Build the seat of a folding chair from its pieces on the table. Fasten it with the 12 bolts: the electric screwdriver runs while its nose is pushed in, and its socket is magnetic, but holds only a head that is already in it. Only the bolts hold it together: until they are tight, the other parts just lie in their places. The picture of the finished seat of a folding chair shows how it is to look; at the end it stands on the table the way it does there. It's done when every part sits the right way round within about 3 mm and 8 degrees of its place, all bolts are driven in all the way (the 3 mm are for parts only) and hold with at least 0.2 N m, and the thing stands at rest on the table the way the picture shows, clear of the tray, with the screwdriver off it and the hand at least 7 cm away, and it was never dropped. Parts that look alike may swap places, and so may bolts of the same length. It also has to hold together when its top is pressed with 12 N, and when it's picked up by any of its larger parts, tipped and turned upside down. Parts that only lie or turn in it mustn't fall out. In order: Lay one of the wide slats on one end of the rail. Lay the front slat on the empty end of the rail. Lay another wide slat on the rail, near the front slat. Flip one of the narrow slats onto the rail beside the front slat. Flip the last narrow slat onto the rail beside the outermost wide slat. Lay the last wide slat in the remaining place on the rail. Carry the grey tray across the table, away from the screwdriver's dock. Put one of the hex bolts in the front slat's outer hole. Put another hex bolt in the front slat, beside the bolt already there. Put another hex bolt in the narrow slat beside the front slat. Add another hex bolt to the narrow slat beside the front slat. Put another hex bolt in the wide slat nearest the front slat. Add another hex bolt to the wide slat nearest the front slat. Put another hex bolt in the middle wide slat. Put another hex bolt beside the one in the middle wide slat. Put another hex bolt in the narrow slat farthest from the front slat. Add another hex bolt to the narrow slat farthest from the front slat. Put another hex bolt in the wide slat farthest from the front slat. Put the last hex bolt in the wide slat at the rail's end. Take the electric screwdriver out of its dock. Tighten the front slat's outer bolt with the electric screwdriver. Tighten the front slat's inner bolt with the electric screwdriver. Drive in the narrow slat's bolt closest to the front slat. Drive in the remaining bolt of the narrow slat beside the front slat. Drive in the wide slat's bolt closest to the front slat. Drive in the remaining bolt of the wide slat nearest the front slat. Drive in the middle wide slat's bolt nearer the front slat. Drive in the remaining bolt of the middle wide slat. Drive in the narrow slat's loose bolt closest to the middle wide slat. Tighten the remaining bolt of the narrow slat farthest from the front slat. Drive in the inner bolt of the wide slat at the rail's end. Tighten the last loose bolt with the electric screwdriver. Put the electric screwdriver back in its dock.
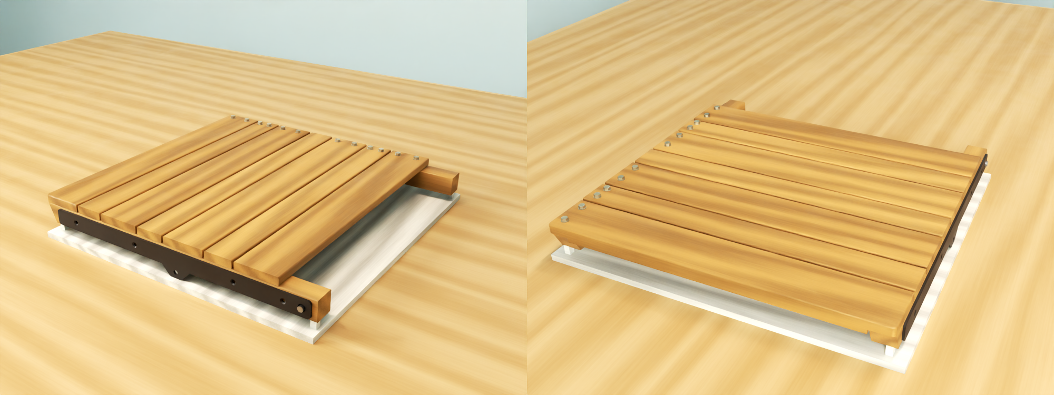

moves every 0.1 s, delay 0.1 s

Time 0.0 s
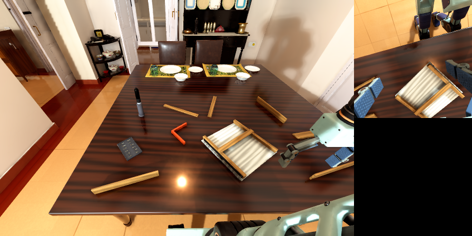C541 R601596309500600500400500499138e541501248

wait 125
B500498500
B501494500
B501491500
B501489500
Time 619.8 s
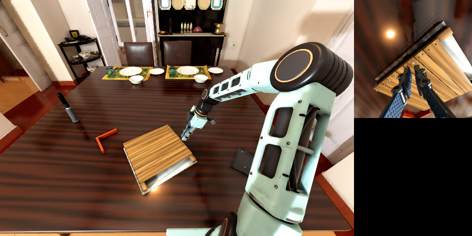C541 R511644379462593500507503400010e563527314

hold
hold
hold
hold
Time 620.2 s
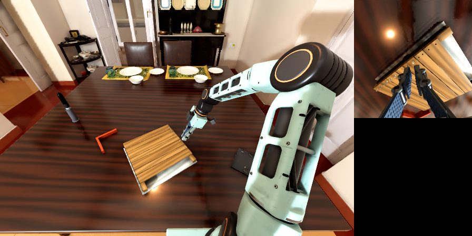C541 R511644379462593500507503400010e563527314

hold
hold
hold
hold
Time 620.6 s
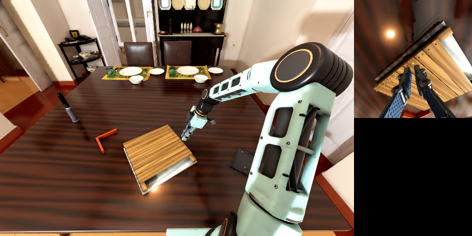C541 R511644379462593500507503400010e563527314

hold
hold
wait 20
R502497499499500499500
R504492498498501498500
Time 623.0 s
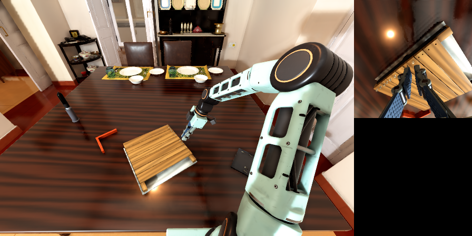C541 R511644379463593500507503400010e563526314

R511493496496503494500
R521499493492506490500
R531505489488508485500
R539508486486510480500
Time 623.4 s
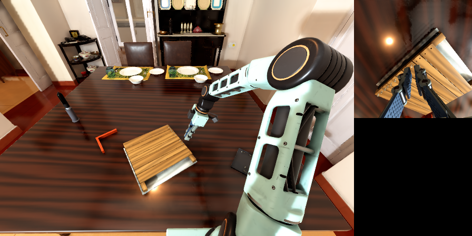C541 R518642377473596494501494400010e557524314

R544509485485512476500
R545508485486513474500
R546509485487512473500
R544509485488511473500
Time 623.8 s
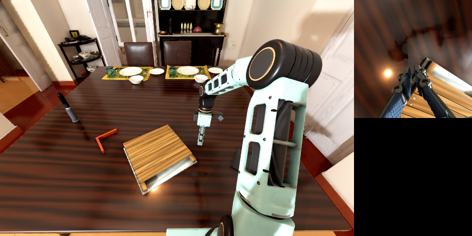C541 R534646372500597478481478404010e550526318

R546509485489512472500
R545509485490511472500
R545509485491510471500
R545509485492509470500
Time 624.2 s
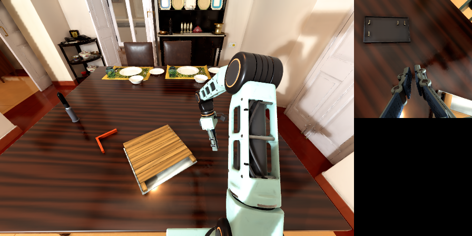C541 R556650365535584458453477415010e539536329

R543508485494508471500
R542508486495507472500
R535511488496505476500
R526516491497504482500
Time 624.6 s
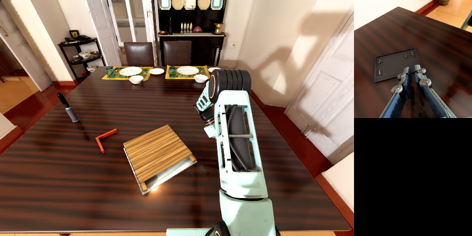C541 R574654359559560446436493423010e533549337

R515519495498502489500
R506519498499500495500
R501514500
R500507500
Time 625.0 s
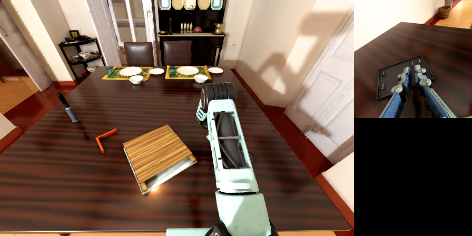C541 R580661357565550442434500425010e531559341

hold
hold
hold
hold
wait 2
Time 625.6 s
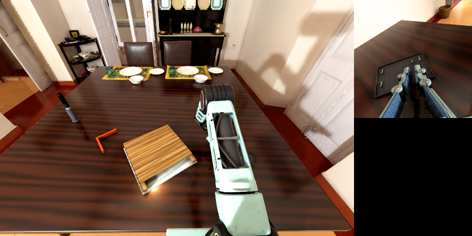C541 R580662357565550443434500425010e531559341

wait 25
R501500499
R506500495
R512500489
R517501485
R519501483
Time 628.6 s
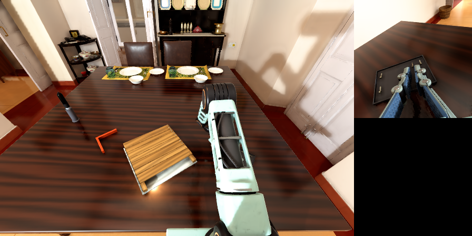C541 R584662353565550443434500425010e533556341

R516502486
R510503491
R505503496
R502503499
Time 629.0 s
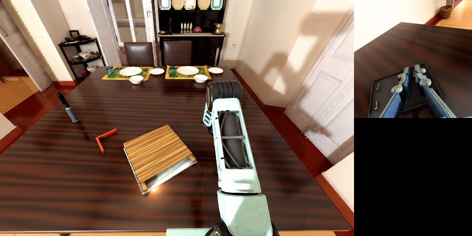C541 R589664348565550443434500425010e535555340

R500503500
R500503501
R500504501
R500504500
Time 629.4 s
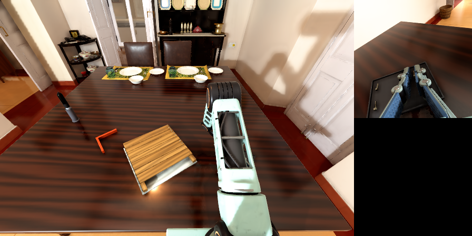C541 R590665349565550443434500425010e535556341

hold
hold
R500501500500500500495
R500501500500500500495
R500501500500500500491
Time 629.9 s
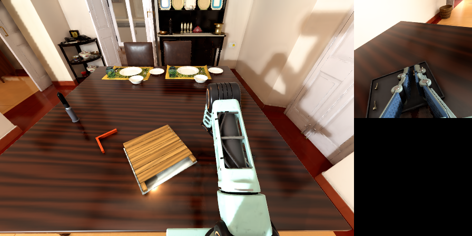C541 R590665349565550443434500425007e535557341

R499500500
hold
R500501499
hold
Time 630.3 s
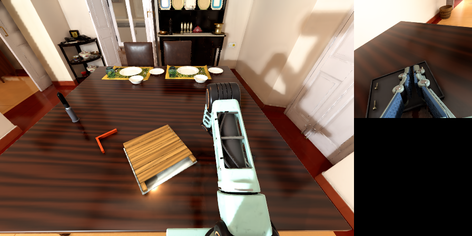C541 R589665349565550443434500425006e535557341

hold
hold
R500501500
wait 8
R500499500
R500489500
R498478501500499501500
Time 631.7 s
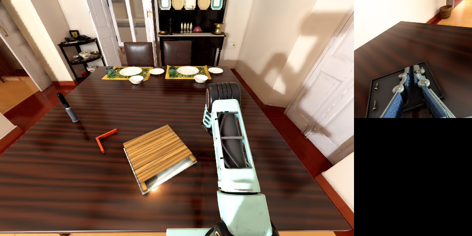C541 R589664348565550443434500425006e535555340

R491473503501499506500
R482474506501498511500
R470482511502497518500
R458490516504494525500
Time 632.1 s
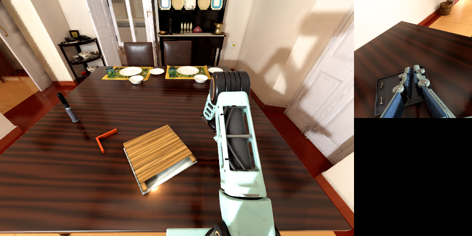C541 R584654350561558446437494423006e535546335

R452495518505493529500
R450497518506492530500e521475479
R449498519507490530500
R449497518509489530500
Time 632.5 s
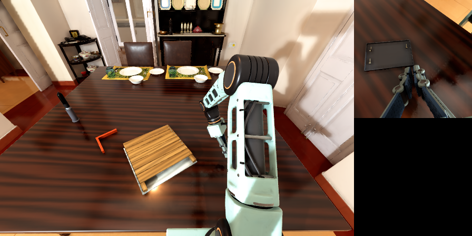C541 R560652359533585459456476414006e543531324

R447496518510489530500
R448496518511489529500
R448496519512488528500
R448496519513488528500
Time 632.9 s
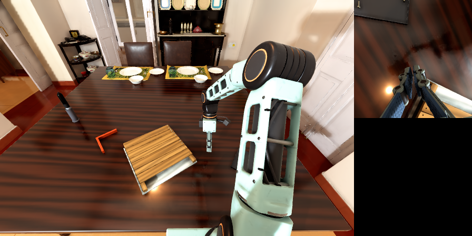C541 R537649367500597477483477404006e551525317

R450496518514488526500
R454497517514489523500
R462500514513492519500
R473504510510494514500
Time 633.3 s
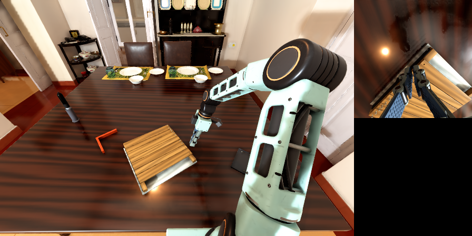C541 R520648373473596492503492400006e558525314

R484510505506497509500
R493513503502499504500
R498510501
R500504500
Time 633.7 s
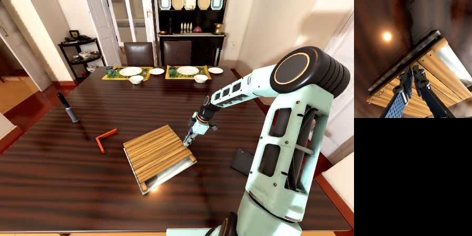C541 R514651375463593497507500400006e564529315

hold
hold
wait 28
R500501500
R499502500
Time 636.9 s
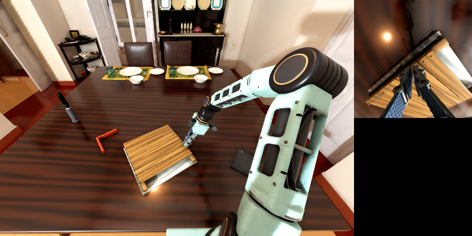C541 R514652375463593497507500400006e564529316

R499503500
R500503500
R500502501
R500502501
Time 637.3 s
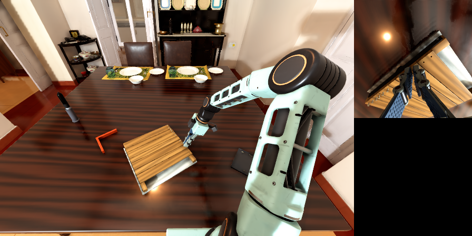C541 R513653375463593497507500400006e565530317

R500502502
R500501501
R499501500
R499501499501500500500
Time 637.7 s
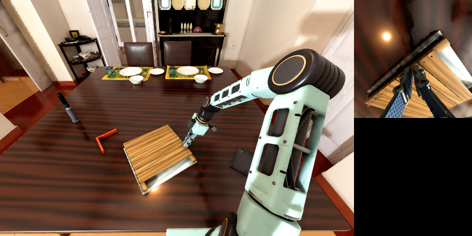C541 R513653375463593497507500400006e564530317

hold
R501501499
hold
R502501499
